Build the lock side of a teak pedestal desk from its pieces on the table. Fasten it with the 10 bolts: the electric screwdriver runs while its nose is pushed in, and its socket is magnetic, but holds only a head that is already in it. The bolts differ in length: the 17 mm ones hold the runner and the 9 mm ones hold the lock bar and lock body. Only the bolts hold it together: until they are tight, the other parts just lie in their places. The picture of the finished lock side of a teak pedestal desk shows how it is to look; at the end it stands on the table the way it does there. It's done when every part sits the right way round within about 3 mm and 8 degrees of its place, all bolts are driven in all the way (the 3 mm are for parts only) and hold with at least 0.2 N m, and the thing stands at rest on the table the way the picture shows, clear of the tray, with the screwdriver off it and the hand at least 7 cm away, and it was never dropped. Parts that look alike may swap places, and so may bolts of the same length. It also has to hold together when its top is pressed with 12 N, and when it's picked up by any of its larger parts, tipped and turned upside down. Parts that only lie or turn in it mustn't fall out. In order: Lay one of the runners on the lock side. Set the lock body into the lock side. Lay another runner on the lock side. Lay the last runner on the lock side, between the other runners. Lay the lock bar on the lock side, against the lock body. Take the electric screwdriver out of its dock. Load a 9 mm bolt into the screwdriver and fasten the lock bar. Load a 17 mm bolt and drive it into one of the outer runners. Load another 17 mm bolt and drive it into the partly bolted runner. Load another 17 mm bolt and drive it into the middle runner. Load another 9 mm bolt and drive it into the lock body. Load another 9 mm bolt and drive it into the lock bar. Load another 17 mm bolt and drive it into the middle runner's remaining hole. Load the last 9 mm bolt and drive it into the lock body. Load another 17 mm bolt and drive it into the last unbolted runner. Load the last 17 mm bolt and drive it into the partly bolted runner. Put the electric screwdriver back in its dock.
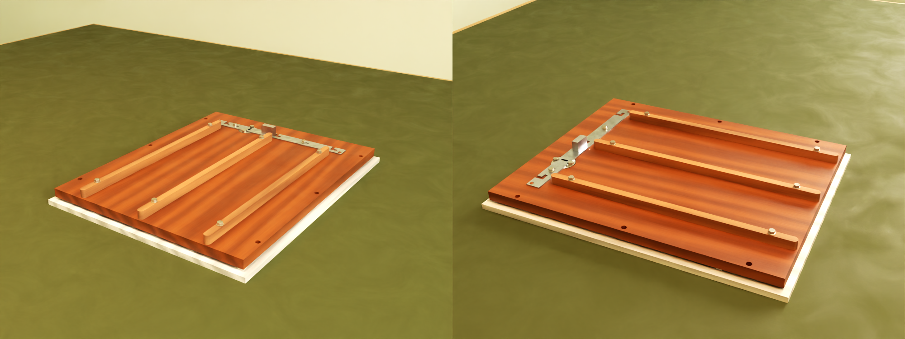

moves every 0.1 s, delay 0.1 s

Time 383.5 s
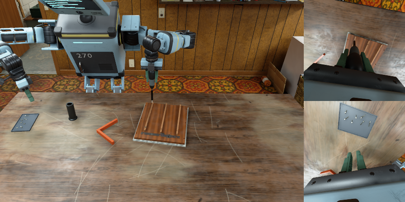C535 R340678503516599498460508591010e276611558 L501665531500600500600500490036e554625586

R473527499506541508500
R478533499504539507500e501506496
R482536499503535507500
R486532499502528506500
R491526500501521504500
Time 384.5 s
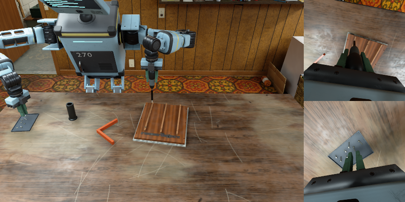C535 R327700503500600500537500593011e277617555 L502665531500600500600500491036e554624586

R500500500
hold
hold
hold
hold
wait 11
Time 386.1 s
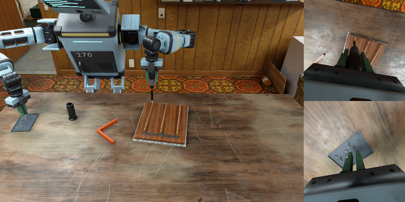C535 R327701503500600500537500593011e277617555 L502665531500600500600500491036e554624586

hold
hold
hold
hold
hold
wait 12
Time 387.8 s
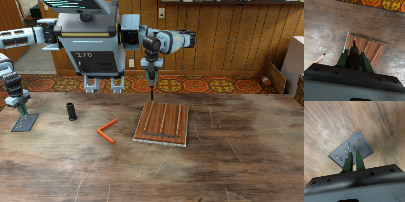C535 R327701503500600500537500593011e277617555 L502665531500600500600500491036e554624586

hold
hold
hold
hold
hold
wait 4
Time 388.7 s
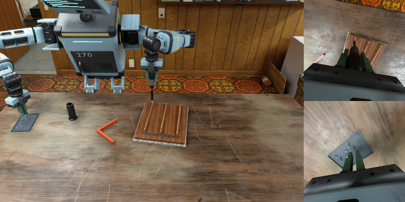C535 R327701503500600500537500593011e277617555 L502665531500600500600500491036e554624586

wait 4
R500501500
R500503500 L500500500
R500505500
R500506500 L500501499
R500506500
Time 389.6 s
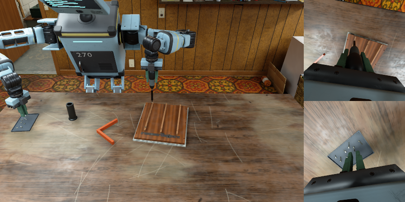C535 R327702503500600500537500593011e277618555 L502665531500600500600500491036e554624586

R500506500 L500501500
R500505500
R500505500 L501501500
R500505501 L501501500
R500505501 L500501500
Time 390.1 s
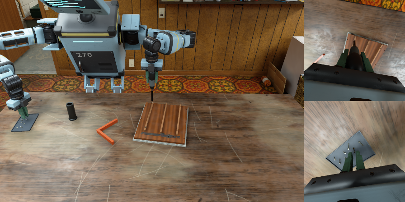C535 R327705503500600500537500593011e278619554 L502666531500600500600500490036e554624586

R500505501 L500501500
R500506500 L500501500
R500506500 L500502500
R500505500
R500504500 L500501500
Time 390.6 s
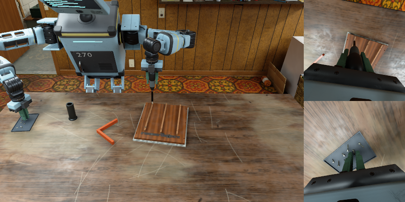C535 R327708503500600500537500593011e278620553 L502668531500600500600500491036e554624586

R500504500
hold
L501499501
hold
L499500501
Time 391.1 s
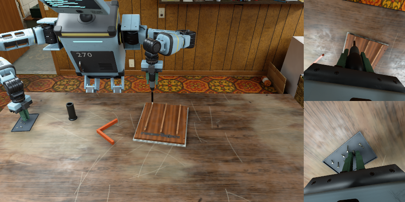C535 R327709503500600500537500593011e278621553 L502668531500600500600500491036e554624587

L498500500
L499500499
L500500499
L501501500
L500501500
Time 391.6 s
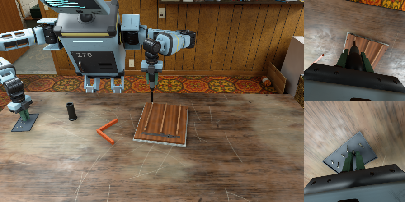C535 R327709503500600500537500593011e278621553 L502668531500600500600500490036e554624587

L500502500
L500502500
L500502500
L499501499
hold
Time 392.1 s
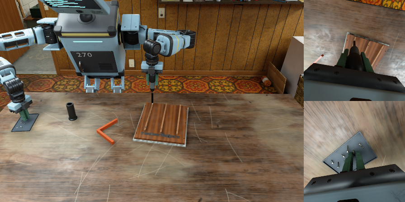C535 R327709503500600500537500593011e278621553 L502670531500600500600500491036e554625587

L501499499
L501499500
L500500501
hold
L499500501
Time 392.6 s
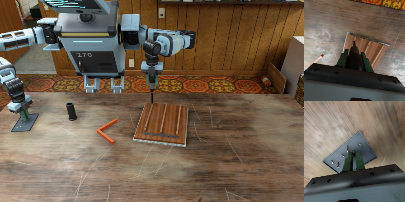C535 R327709503500600500537500593011e278621553 L502670531500600500600500491036e554624587

L498500500
L499501499
hold
L501500500
L501500501
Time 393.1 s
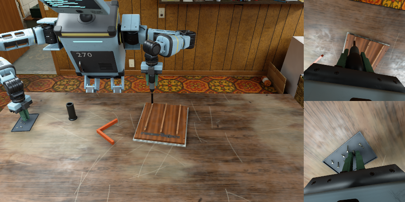C535 R327709503500600500537500593011e278621553 L502670531500600500600500490036e554625587

L500501501
hold
hold
hold
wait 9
R500501500500500500490
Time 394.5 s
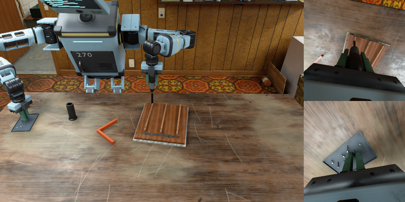C535 R327709503500600500537500593011e278621553 L502670531500600500600500491036e554624587

hold
hold
hold
hold
hold
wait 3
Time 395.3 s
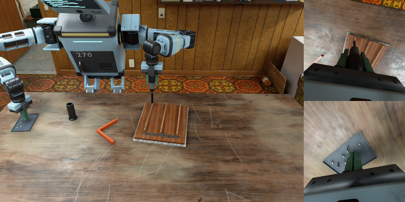C535 R327709503500600500537500593002e278621553 L502670531500600500600500491036e554624587

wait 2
L499503500
L499504500
L500504501
L500504502
L500504502
L499504502
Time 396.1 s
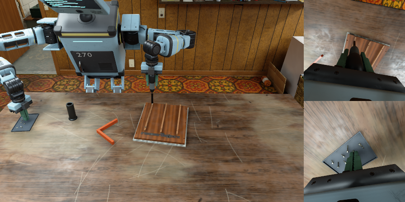C535 R327709503500600500537500593002e278621553 L502671531501600499600499491036e554624588

L499505501
L499505500
hold
L500504500
hold
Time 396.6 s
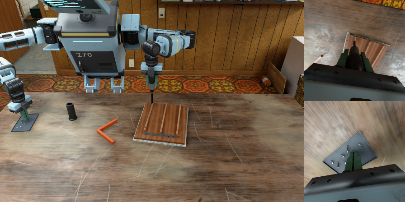C535 R327709503500600500537500593002e278621553 L502671531501600500600499491036e554625587

L500505501
L500505502
hold
L499505501
L499505500
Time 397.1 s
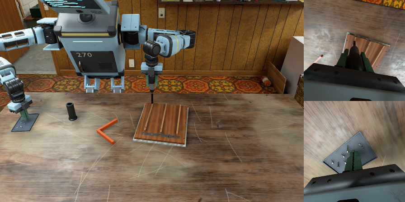C535 R327709503500600500537500593002e278621553 L502672531501600499600499491036e554625588

hold
hold
hold
L500505501
hold
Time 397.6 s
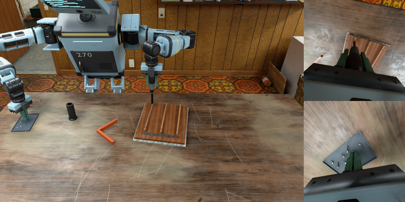C535 R327709503500600500537500593002e278621553 L502672531501600500600499491036e554625587

hold
hold
L499505501
hold
L500506501
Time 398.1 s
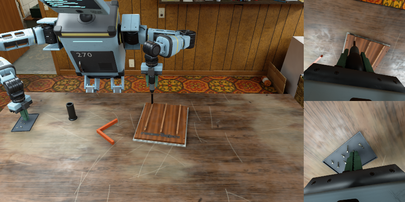C535 R327709503500600500537500593002e278621553 L502672531501600499600499491036e554625587

hold
L500505501
hold
hold
hold
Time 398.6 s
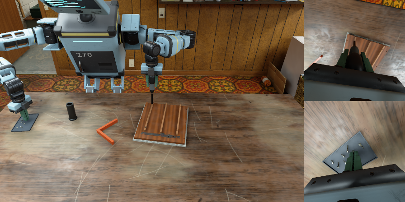C535 R327709503500600500537500593002e278621553 L502672531501600499600499491036e554625588

L499505500
hold
L500505501
L500505501
hold
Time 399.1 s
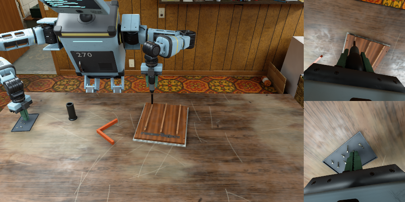C535 R327709503500600500537500593002e278621553 L502672531501600499600499491036e554625587

hold
L499506501
hold
L500505501
hold
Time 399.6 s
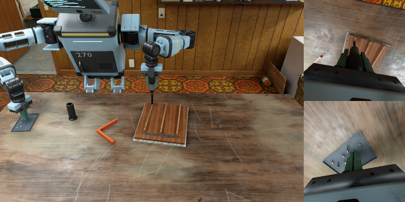C535 R327709503500600500537500593002e278621553 L502673531501600499600499491036e554625587

hold
L499505501
hold
hold
L500506500
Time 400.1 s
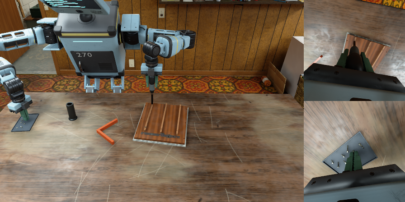C535 R327709503500600500537500593002e278621553 L502673531501600499600499491036e554625587

hold
hold
L499505501
hold
L500505501
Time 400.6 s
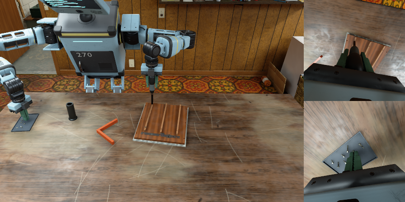C535 R327709503500600500537500593002e278621553 L502673531501600500600499491036e554625587

hold
L499506501
hold
hold
L500505500
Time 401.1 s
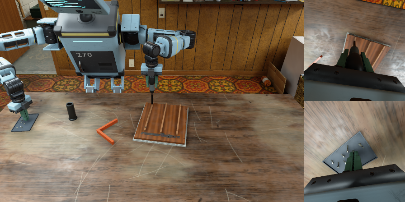C535 R327709503500600500537500593002e278621553 L502673531501600499600499491036e554625587

hold
hold
L499506501
hold
hold
hold
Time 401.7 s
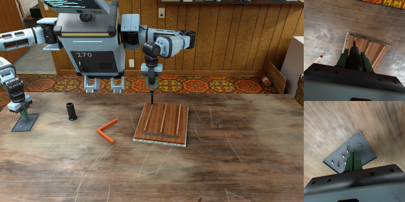C535 R327709503500600500537500593002e278621553 L502673531501600499600499491036e554625587

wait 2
Le497534498
R500500500 L500505501
R500499500 L500502501
R500497500 L501500502
R500495499 L501499501
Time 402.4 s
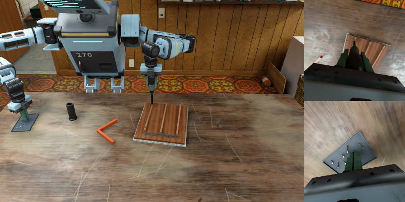C535 R327709503500600500537500593002e278621553 L501673531501600500600499490036e553633586

R500494499 L500499500
R500494499 L499499500
R500494499 L500499500
R500494500
R500494501 L500498501
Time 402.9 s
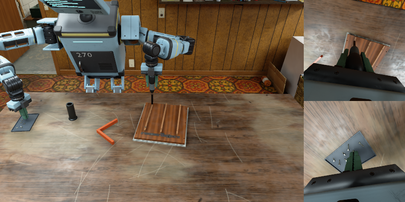C535 R327706502500600500537500593002e278620554 L502672531501600500600500490036e553633586

R500494501 L500498502500500500500
R500495500 L499497502
R500496500 L499496501
R499498500 L499496500
L500498499
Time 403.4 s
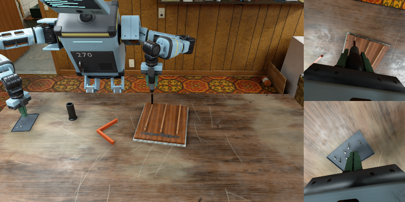C535 R327703503500600500537500593002e277619555 L501671531501600500600499490036e553633586

L500499499
L500498500
R500500500 L500498501
hold
hold
